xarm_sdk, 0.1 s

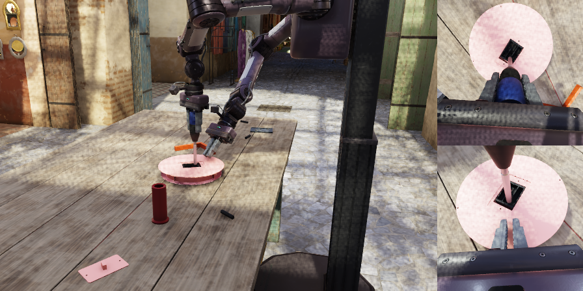R 415 87 821, 35 62 -70, 87 -49 0, 9. L 448 145 933, 0 -1 -100, 82 -57 0, 37. Base. Camera 19 1380 1273, 25 -92 -30, -96 -27 1
right.set_servo_cartesian([415.2, 87.1, 820.5, -179.7, -45.2, 60.3])
right.set_gripper_position(66)
left.set_servo_cartesian([447.9, 145.1, 933.2, 179.7, 0.4, 55.3])
left.set_gripper_position(285)
base.move(0.0, 0.0, 0.0)

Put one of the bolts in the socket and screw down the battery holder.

right.set_servo_cartesian([415.2, 87.0, 820.6, -179.8, -45.2, 60.4])
right.set_gripper_position(72)
left.set_servo_cartesian([448.0, 145.7, 932.6, 179.7, 0.3, 55.3])
left.set_gripper_position(0)
